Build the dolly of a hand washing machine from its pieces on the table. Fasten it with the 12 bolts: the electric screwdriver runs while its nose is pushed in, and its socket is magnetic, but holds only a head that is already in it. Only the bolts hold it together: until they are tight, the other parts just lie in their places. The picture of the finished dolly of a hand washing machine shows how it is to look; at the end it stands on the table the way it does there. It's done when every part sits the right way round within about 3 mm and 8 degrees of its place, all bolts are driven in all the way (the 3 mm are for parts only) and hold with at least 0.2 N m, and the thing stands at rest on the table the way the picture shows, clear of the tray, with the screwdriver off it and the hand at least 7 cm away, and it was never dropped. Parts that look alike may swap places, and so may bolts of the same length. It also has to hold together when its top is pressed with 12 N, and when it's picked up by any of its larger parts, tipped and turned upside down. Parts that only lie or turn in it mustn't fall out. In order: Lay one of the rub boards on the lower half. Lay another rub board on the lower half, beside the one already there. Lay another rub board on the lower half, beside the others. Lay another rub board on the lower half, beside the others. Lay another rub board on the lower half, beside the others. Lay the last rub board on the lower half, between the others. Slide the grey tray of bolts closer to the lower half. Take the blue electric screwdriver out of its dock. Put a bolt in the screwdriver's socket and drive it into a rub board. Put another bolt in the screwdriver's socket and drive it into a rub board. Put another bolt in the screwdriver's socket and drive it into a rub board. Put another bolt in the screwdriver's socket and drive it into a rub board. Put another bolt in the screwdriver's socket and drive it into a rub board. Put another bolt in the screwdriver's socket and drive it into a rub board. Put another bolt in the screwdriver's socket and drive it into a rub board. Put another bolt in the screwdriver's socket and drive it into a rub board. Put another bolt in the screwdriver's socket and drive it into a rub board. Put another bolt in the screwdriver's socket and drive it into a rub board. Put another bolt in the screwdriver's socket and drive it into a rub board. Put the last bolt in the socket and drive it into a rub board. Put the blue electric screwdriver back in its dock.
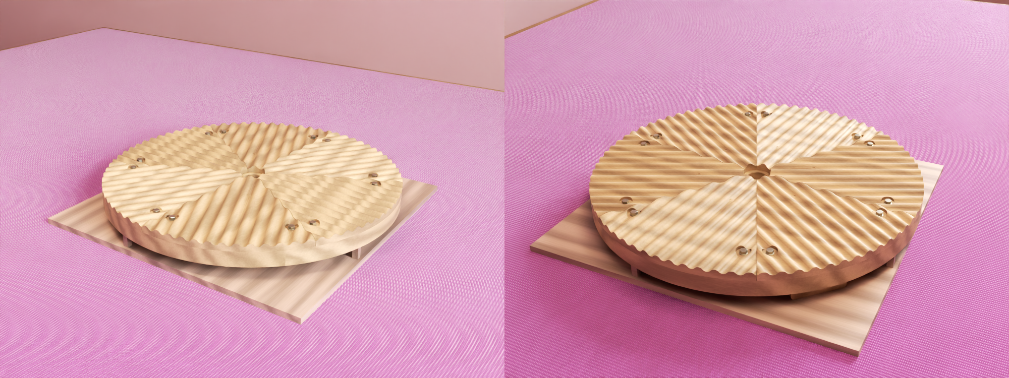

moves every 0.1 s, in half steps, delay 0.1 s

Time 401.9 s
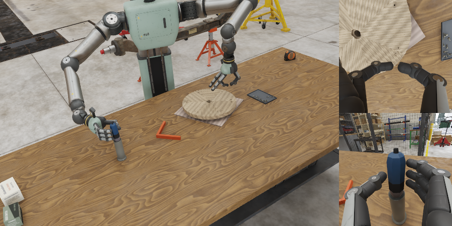C532 R410716565582505443442500418041t500471644i523530646m500529646r477529646e340675677 L559724661500600500598500520007t500513629i523398629m500489631r477397629e596627719

Rt500499500m500501500
Rr500499500
Rm500499500
hold
hold
Rt500501500
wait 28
Re504508503
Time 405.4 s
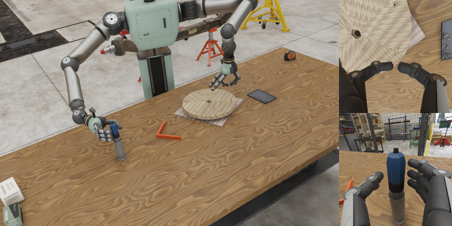C532 R410716565582505443442500418046t500467645i523532647m500531647r477531647e340675677 L559724661500600500598500520007t500513629i523398629m500489631r477397629e596627719

R499498498498500501500
R499498498
hold
hold
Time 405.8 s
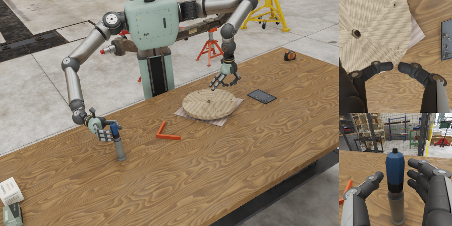C532 R410716564582505443443500418046t500467645i523532647m500531647r477531647e341676677 L559724661500600500598500520007t500513629i523398629m500489631r477397629e596627719

Rt500503500i500496500m500497500r500497500
Rt500505500i500494500m500495500r500495500
Rt500505500m500495500r500495500
Rt500506500i500494500m500495500r500495500
Rt500506500i500494500m500495500r500495500
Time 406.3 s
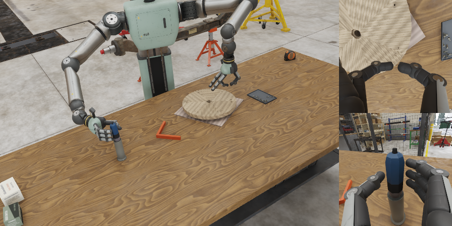C532 R410716564582505443442500418039t500470645i523527647m500527647r477527647e341676677 L559724661500600500598500520007t500513629i523398629m500489631r477397629e596627719

Rt500506500i500494500m500495500r500495500
Rt500506500i500494500m500495500r500495500
Rt500501500i500499500m500495500r500495500
Rt500500499i500499499m500499500r500495500
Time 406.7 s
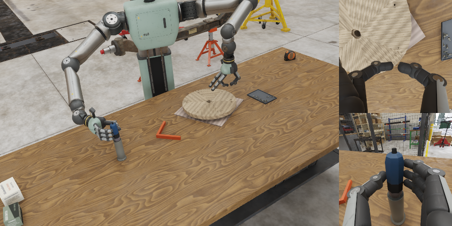C532 R410716564582505443442500418029t500475646i523523648m500522647r477522647e341676677 L559724661500600500598500520007t500513629i523398629m500489631r477397629e596627719

Rr500495500
Rt500512496i500492497m500495498r500496498
R501498502t500525491i500486496m500488496r500490496
Rt500535484i500481494m500482494r500484494
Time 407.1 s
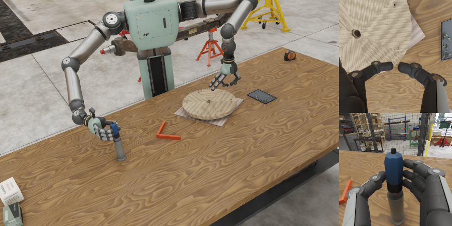C532 R410716564582505442442500418029t500475645i523522647m500521647r477519647e341676677 L559724661500600500598500520007t500513629i523398629m500489631r477397629e596627719

Rt500534483i500481493r500483493
Rm500482493
Ri500480493
Rt500532484
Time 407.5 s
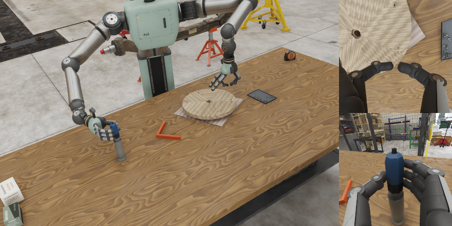C532 R410716564582505443442500418025t500477645i523521647m500520646r477519646e341676677 L559724661500600500598500520007t500513629i523398629m500489631r477397629e596627719

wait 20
Ri500481493
hold
hold
Rr500483493
hold
hold
hold
hold
hold
hold
hold
hold
hold
R499494503
R499484503
R499472503
R501462502r500482493
